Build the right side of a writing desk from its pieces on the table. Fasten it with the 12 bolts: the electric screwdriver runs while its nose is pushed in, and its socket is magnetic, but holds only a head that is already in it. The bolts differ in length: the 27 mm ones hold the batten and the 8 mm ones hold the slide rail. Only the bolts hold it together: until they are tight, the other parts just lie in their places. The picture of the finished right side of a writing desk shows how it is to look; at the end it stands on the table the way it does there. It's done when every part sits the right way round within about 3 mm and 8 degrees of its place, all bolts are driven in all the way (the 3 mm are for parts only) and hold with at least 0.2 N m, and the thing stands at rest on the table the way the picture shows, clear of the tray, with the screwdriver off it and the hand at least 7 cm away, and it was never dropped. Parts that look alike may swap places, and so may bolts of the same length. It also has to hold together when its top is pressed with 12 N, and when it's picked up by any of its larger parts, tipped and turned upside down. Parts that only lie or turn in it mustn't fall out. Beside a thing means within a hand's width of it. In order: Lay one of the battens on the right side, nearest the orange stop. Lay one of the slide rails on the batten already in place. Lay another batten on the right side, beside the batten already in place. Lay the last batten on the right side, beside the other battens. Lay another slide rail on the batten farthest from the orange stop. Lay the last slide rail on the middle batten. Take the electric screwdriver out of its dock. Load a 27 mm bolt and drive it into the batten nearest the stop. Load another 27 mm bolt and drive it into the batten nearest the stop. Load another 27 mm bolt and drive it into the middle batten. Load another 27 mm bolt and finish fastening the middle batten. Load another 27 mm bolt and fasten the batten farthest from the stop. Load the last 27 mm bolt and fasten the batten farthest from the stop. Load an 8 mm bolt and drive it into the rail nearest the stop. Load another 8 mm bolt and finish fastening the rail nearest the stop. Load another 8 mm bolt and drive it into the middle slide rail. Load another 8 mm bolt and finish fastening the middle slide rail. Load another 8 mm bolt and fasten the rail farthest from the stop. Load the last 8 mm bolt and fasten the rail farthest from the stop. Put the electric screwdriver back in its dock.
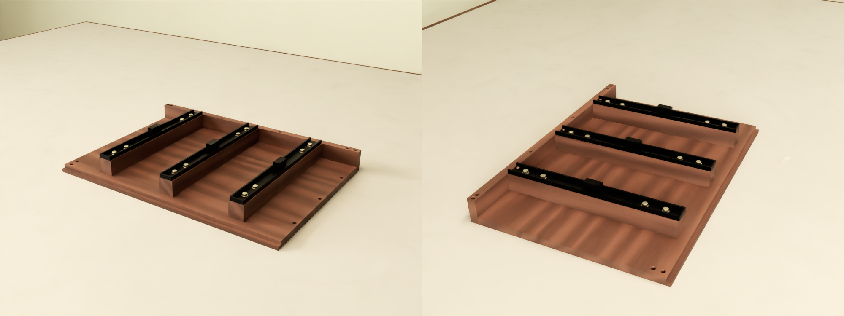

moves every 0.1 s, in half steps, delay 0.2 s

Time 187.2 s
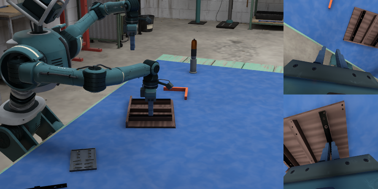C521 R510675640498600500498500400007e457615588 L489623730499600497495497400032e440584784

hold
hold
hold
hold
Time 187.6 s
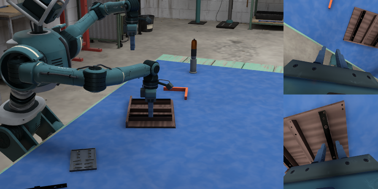C521 R510676640498600499498499400032e457615588 L489623730499600497495497400032e440584784

hold
R500498500
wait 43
R500492500
R500482500
R500468498
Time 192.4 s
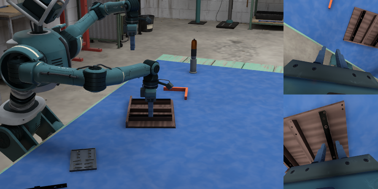C521 R510675640498600499498499400032e457615588 L489623730499600497495497400032e440584784

R499458492500500500528
R492460477502498500500
R481468459500496500500
R471482438500496500500
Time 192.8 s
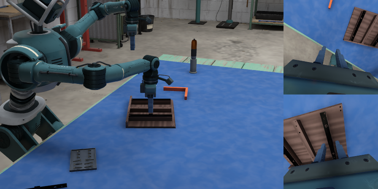C521 R510669639498600499498499400032e457611587 L489623730499600497495497400032e440584784

R466490423500494500500
R461496413500492500500
R458496410500494500500
R458498410500494502500
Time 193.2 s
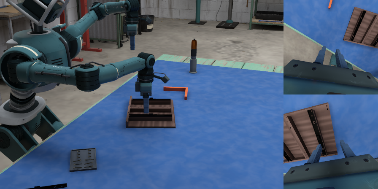C521 R504664626498600500501500400060e451609573 L489623730499600497495497400032e440584784

R460498410500492502500
R460500412500492502500
R458498410500494502500
R458498410498494500500
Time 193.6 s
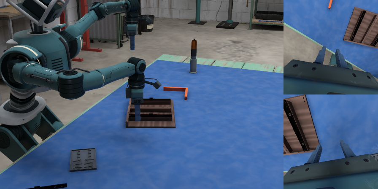C521 R495663606499600500507500400060e439609556 L489623730499600497495497400032e440584784

R460498410498494500500
R460498412500492502500
R459496414500492502500
R458494410500494500500e427494464
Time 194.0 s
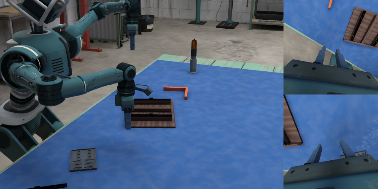C521 R485663587499600500512500401060e424609543 L489623730499600497495497400032e440584784

R459494406500494500500
R460496408500494500500
R460498410498494500500
R458496410498492500500
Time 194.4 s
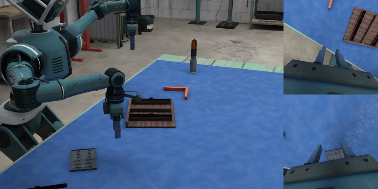C521 R476662567499600500517500402060e407609535 L489623730499600497495497400032e440583784

R456496412500492502500
R458498412500494502500
R460498412500494500500
R460496412500492500500
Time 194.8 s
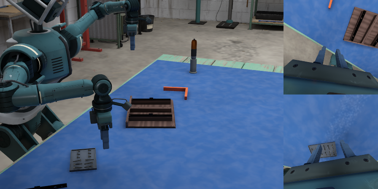C521 R467661547499600500523500403060e392609531 L489623730499600497495497400032e440583784

R462496409500492500500
R462496409498494500500
R458496412498494500500
R461496413500494500500
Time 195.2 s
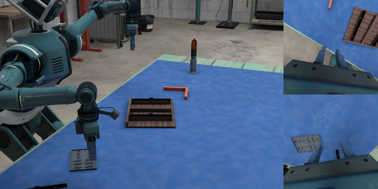C521 R458660527499600501528501404060e382609531 L489623730499600497495497400032e440583784

R462496409500494500500
R460496410498492500500
R458498412498492500500
R458496412500494500500
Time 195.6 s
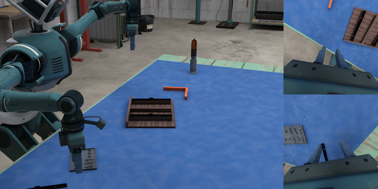C521 R449659507499600500533501405060e377609531 L489623730499600497495497400032e440583784

R458496412500494500500
R461496417498492500500
R467494425498494500500
R478494443498496500500
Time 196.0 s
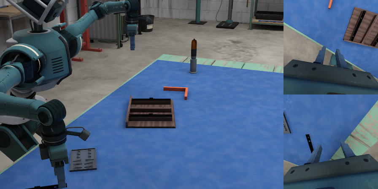C521 R439659487499600501538501407060e377609531 L489623730499600497495497400032e440583784

R490496463
R497498482498498500500
R499500494
hold
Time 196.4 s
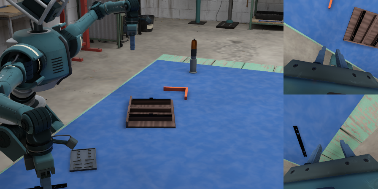C521 R434658474499600500541500409060e383609531 L489623730499600497495497400032e440583784

hold
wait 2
B500502499
B501506497
B503510494
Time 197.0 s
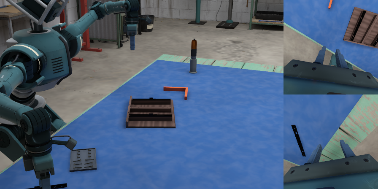C521 R434658474499600499542500409060e383609531 L489623730499600497495497400032e440583784

B504515492
B505520490
B506524488
B507528485
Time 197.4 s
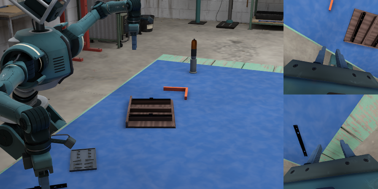C521 R433658477499600499540500408060e383609535 L491623732499600498494498400032e444583787

B508531483
B509533482
B509534482
B510536481
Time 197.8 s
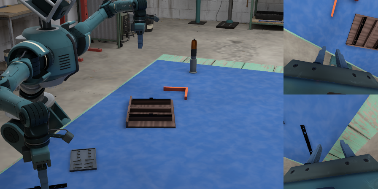C521 R429658486499600499536500407060e382609546 L500623739499600498489497401032e454583796

B510536481
B509536481
B509535482
B509533482
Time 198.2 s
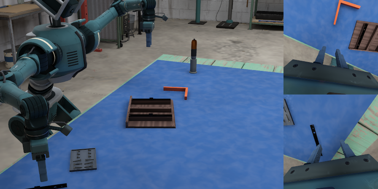C521 R426658498499600499530500405060e383609561 L511623746499600498483497401032e469583806

B508530484
B507527485
B506523488
B505519490
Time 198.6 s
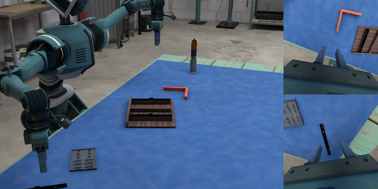C521 R424658509499600499525500403060e384609574 L522623753499600498478497402032e484583814

B504515492
B502510494
B501505497
hold
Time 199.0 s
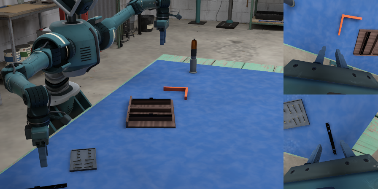C521 R423658516499600499522500402060e385609583 L529623756499600498475497403032e493583819

hold
hold
hold
hold
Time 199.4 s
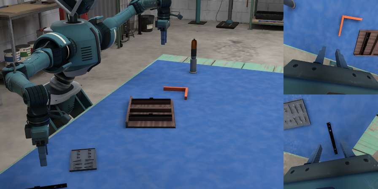C521 R422658517499600500521500402060e385609584 L530623757499600498474497403032e494583820

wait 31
R500500500500500500466
R498506498
R493514497
R485530496
R479544494500498500500
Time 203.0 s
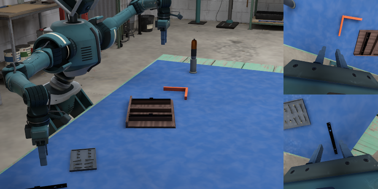C521 R422658517499600500521500402048e385609584 L530623757499600498474497403032e494583820

R474554490
R472558491
R476552492
R483544493500498500500
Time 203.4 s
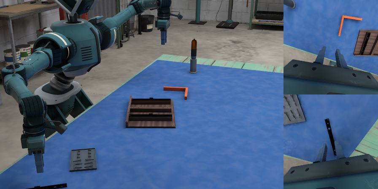C521 R418667516499600500522500403026e384611584 L530623757499600498474497403032e494583820

R491532495
R498518498
R500506500
hold
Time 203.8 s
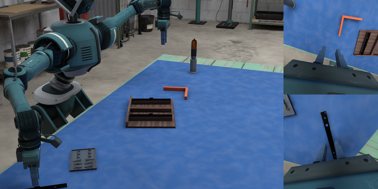C521 R414677514499600500523500403026e384613584 L530623757499600498474497403032e494583820

hold
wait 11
R500502500
R500504500
R502508500
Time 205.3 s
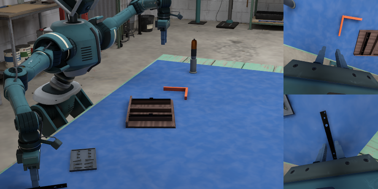C521 R414678514499600500523500403026e384613584 L530623757499600498474497403032e494583820

R502512500
R500516500
R500516500
R500514500
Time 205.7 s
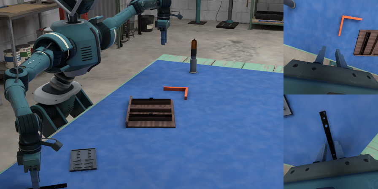C521 R414680514499600500523500403026e385614584 L530623757499600498474497403032e494583820

R500508500
R500504500
hold
hold
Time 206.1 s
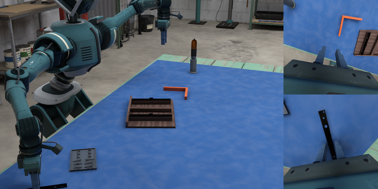C521 R414683514499600500523500403026e386615584 L530623757499600498474497403032e494583820

R500500500500500500474
hold
hold
hold
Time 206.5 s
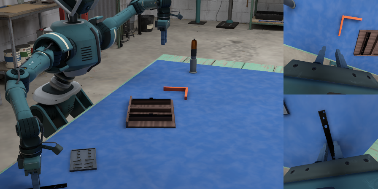C521 R414683514499600500523500403015e386615584 L530623757499600498474497403032e494583820

hold
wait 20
R500496500
R500490500
R500480500
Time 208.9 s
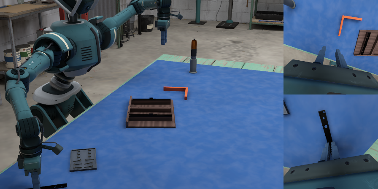C521 R414683514499600500523500403007e386615584 L530623757499600498474497403032e494583820

R500466500
R503458504
R508458513
R517464526500502500500
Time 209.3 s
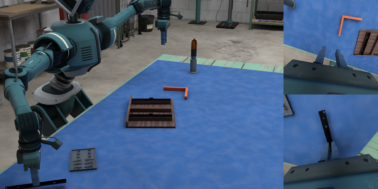C521 R414677514499600500523500403007e385614584 L530623757499600498474497403032e494583820

R531474547
R540484566500504500500
R548492577
R551496582502504500500
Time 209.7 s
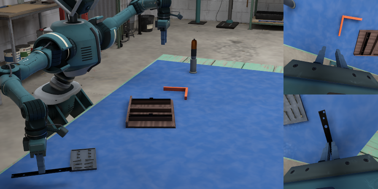C521 R420670522499600499522499402007e378611585 L530623757499600498474497403032e494583820

R554496586502504500500
R554494586502504500500
R556494586502504500500
R555496584502506500500
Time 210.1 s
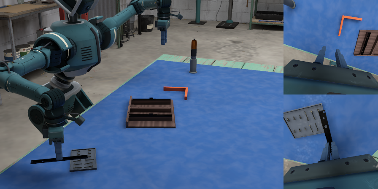C521 R431669540499600499519499402007e371609588 L530623757499600498474497403032e494583820

R556496586
R556496586502504500500
R558496587502504500500
R554494588500504500500
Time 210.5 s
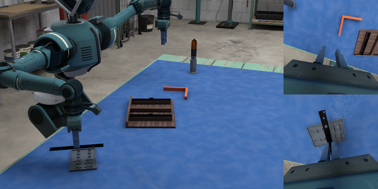C521 R443668559499600500515500401007e372609588 L530623757499600498474497403032e494583820

R554494586500504500500
R553494584502504498500
R553496584502504500500e549502487
R553496584500504500500
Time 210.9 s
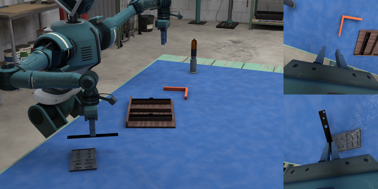C521 R455666578499600500512500401007e378611585 L530623757499600498474497403032e494583820

R555496584500504500500
R555498584500504500500e572506492
R555494584500504500500
R555492584500504498500
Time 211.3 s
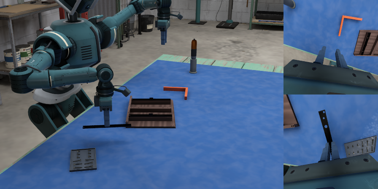C521 R467666597498600500509500400007e391613583 L530623757499600498474497403032e494582820

R555494584502504498500
R555496582502504500500
R553496584500504500500
R554494586500504500500e590498525
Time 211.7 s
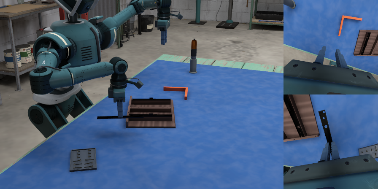C521 R479664615499600500506500400007e409614583 L530623757499600498474497403032e494583820

R555496582502504500500 Le500502500
R554500580502504498500e585500536
R555498582500504498500
R555492584500504498500
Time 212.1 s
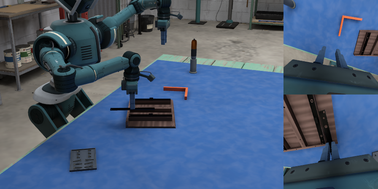C521 R491664634498600500503500400007e429615588 L530624757499600498474497403032e494582820

R551494584500504500500
R548496579500504500500
R545500569500504498500
R536504555
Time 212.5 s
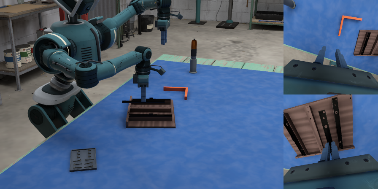C521 R503663652498600500499500400007e448614599 L530623757499600498474497403032e494584820

R522508533502502500500
R511512516
R505510505
R502506502
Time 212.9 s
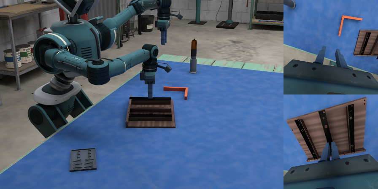C521 R510664662498600500497500400007e458615609 L530623757499600498474497403032e494584820

hold
hold
hold
hold
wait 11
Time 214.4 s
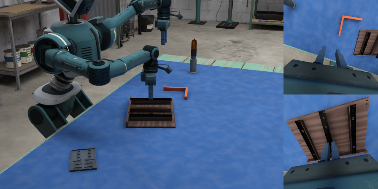C521 R511665663498600500497500400007e459616609 L530623757499600498474497403032e494584820

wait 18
R500502500
R498510500
R498520500
R500532500498500500500
R502540500
R500532502
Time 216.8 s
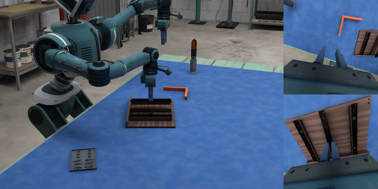C521 R510668663499600500497500400007e458617609 L530623757499600498474497403032e494584820

R498522502
R498514500
R500508500
R500506500
